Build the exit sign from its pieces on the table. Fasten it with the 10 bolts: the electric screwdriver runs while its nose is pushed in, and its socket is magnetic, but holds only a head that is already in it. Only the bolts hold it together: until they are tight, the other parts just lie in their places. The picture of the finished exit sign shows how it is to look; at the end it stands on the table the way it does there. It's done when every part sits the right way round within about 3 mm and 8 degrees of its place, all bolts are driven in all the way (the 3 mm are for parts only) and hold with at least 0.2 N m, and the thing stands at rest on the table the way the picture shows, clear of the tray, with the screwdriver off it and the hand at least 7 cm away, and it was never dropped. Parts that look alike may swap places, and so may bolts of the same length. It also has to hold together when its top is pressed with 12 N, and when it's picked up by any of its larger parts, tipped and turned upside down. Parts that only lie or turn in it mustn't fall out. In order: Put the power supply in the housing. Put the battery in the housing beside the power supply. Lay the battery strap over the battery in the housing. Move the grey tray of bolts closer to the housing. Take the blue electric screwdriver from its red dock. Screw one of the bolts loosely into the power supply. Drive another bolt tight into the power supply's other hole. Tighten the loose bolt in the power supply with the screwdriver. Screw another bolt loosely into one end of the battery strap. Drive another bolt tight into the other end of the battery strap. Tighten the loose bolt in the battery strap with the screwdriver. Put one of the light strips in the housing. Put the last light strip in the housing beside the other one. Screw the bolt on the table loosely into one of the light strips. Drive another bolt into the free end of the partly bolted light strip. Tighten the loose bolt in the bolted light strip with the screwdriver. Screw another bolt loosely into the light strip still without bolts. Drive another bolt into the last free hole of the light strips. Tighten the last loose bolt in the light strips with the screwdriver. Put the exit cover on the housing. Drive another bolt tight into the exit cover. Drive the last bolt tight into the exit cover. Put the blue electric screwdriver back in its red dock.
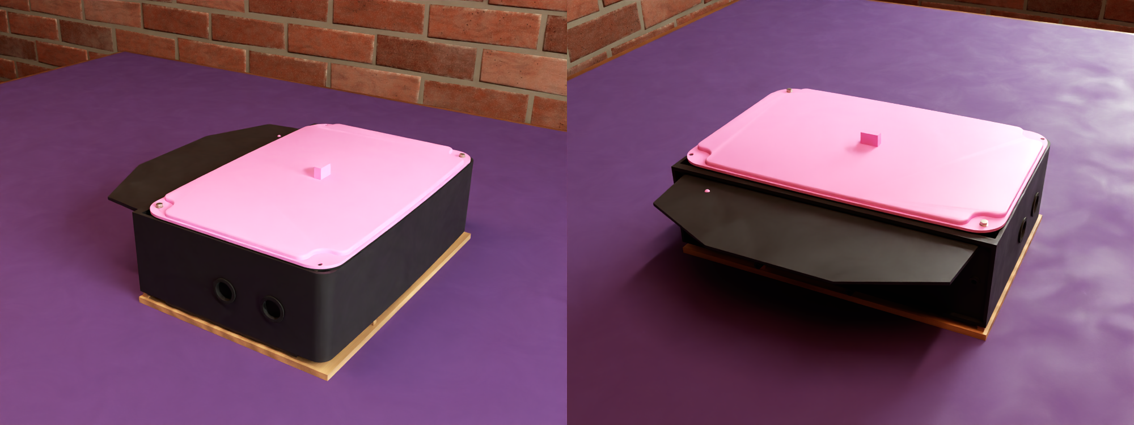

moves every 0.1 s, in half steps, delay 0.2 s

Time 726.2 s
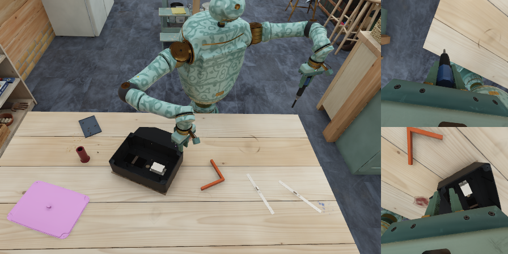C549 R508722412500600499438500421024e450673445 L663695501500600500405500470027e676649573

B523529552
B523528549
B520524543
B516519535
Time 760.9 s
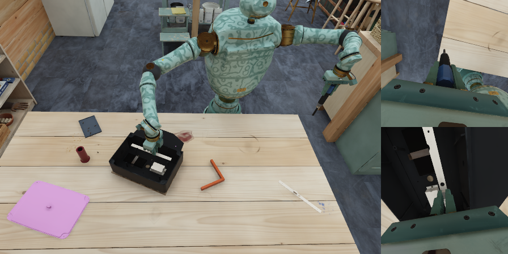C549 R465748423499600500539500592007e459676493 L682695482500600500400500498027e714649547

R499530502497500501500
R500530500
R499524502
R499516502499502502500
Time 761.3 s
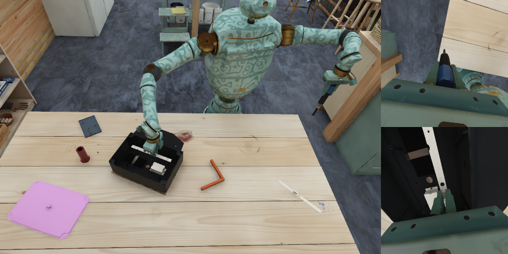C549 R464754423499600499539501592007e459678492 L682694482500600500400500498027e714649547

R500510500
R500506500500500500500
hold
hold
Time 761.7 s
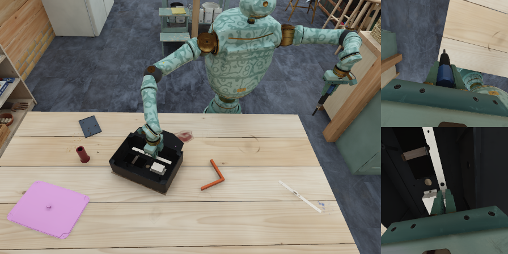C549 R464757423498600499539501592007e460679492 L683694482500600500400500498027e714649547

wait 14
R500502500500500500517
hold
hold
R499498502
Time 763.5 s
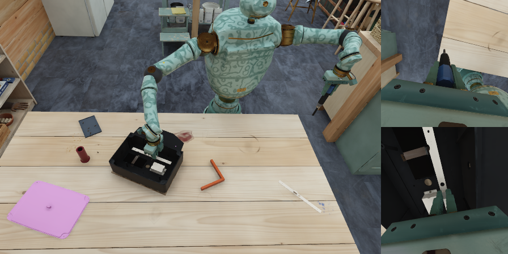C549 R464757423498600499539501592024e460679492 L682695482500600500400500498027e714649547

R499496502
R499486502
R499472502
R500456500
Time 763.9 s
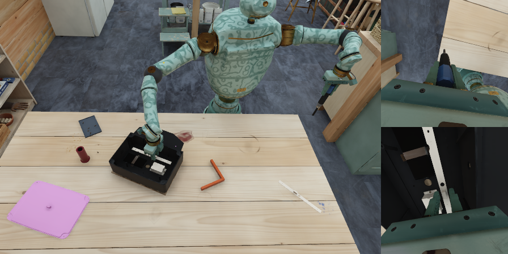C549 R464755423498600499539501592024e460679492 L682695482500600500400500498027e714649547

R500442500
R500432500
R498430499
R498442499
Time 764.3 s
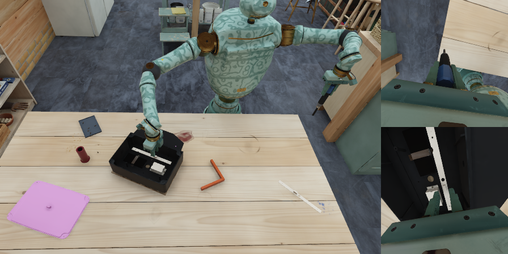C549 R464744423498600499539502592024e458674494 L683695482500600500400500498027e714649547

R497458501
R497478501
hold
hold
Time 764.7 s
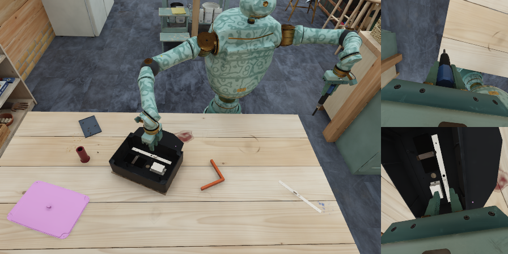C549 R464735423498600499539502592024e456671495 L683695482500600500400500498027e714649547

hold
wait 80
B500500503
B501499512
B502499525
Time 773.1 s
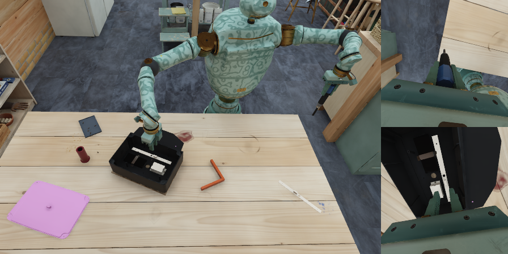C549 R465735422498600499538501592024e457671494 L683694483500600500400500497027e714649547

B503499539
B505498551
B506497560
B506497567
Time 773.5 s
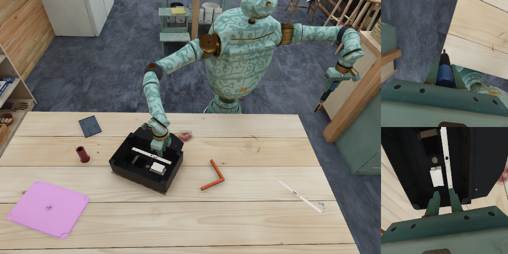C549 R485735407498600499526501597024e466671480 L693694496500600500401500484027e715649561

B506497572
B506497573
B506497570
B506497565
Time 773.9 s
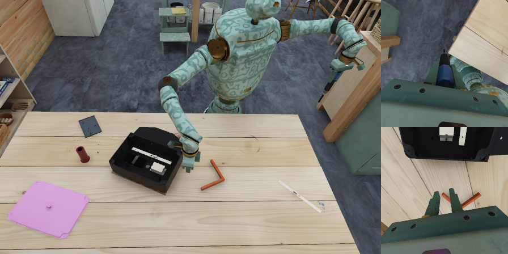C549 R517735390498600499507501600024e486671455 L704695517500600500406500465027e713649588

B505498556
B504498547
B503498534
B502499519
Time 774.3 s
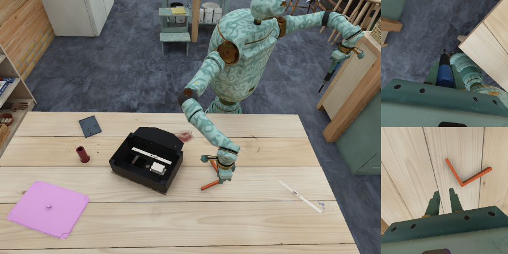C549 R551735379498600499488501599024e507671439 L711695539500600500414500448027e707649609

B501500509
B500499512
R499498502 B501498524
B502497538
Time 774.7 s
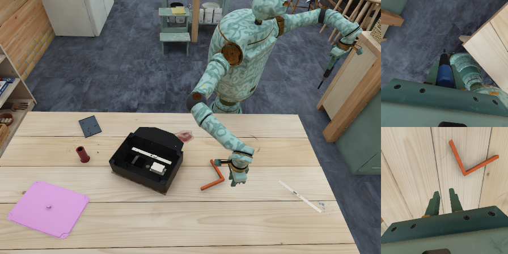C549 R557735378499600498485501599024e513671435 L712695543500600500416500445027e704649614

B503496549
B503495559
B503494567
B504494571
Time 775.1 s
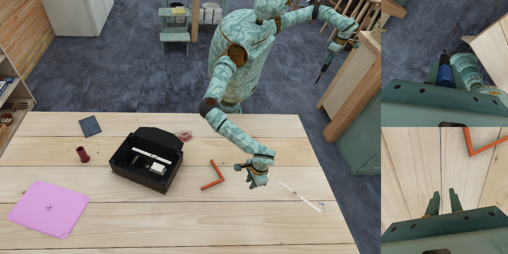C549 R584735375499600498471501596024e532671425 L713695561500600500425500434027e695649630

B504494572
B504494569
B504495564
B503495555
